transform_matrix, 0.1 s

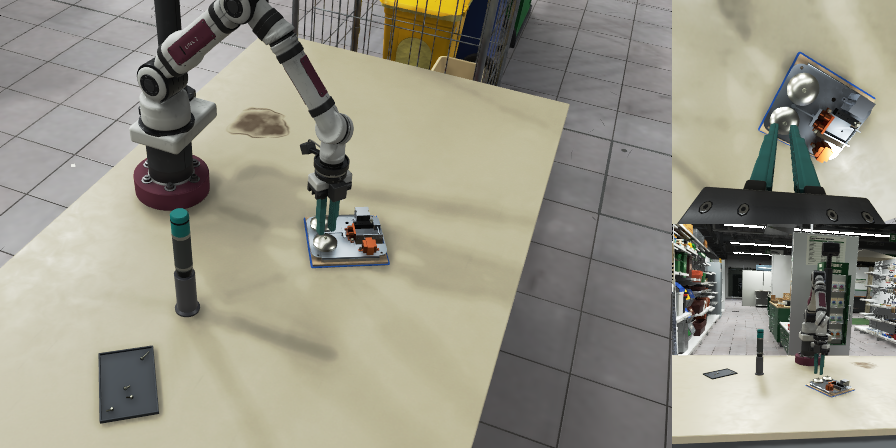R 402 -49 830, 0 0 -100, 61 79 0, 16. Camera 786 -1160 1820, -24 73 -64, 93 36 7
matrix: -0.790 0.614 -0.004 0.402 0.614 0.790 0.001 -0.049 0.004 -0.001 -1.000 0.830; gripper: 0.016

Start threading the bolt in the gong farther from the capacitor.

matrix: -0.790 0.613 -0.001 0.402 0.613 0.790 0.001 -0.048 0.001 0.000 -1.000 0.818
